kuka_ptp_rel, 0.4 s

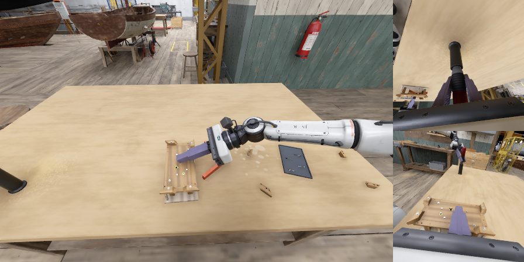R joints 84 39 -107 97 -28 31 -83, 446 41 847, -4 89 -46, 100 5 1, 0. L joints 70 95 -79 59 -38 76 95, 415 621 893, 54 -47 -70, 65 76 -1, 36. Torso joints 276. Base. Camera 152 -3 1250, 73 -2 -68, -3 -100 0

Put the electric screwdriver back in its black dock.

R: PTP_REL {A1 -0.02, A2 0.07, A3 0.03, A4 0.04, A5 0.01, A6 0.02, A7 -0.04}
L: PTP_REL {A1 -0.01, A2 0.13, A3 -0.02, A4 0.28, A5 0.00, A6 -0.15, A7 0.07}
L: GRIP(64.0)
